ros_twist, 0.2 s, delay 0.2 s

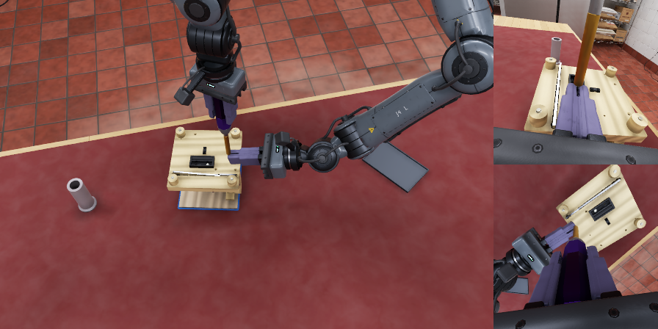R 366 56 333, 0 1 -100, 0 -100 -1, 29. L 360 69 172, 33 -92 -20, -94 -34 0, 2. Base. Camera 874 406 1078, -47 -28 -84, -46 89 -4

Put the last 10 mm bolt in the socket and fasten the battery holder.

right_twist: {linear: {x: 0.000, y: 0.000, z: 0.000}, angular: {x: 0.00, y: 0.00, z: 0.00}}
right_gripper: {position: 0.019}
left_twist: {linear: {x: 0.000, y: 0.000, z: 0.000}, angular: {x: 0.00, y: 0.00, z: 0.00}}
left_gripper: {position: 0.018}
cmd_vel: {linear: {x: 0.000, y: 0.000}, angular: {z: 0.00}}
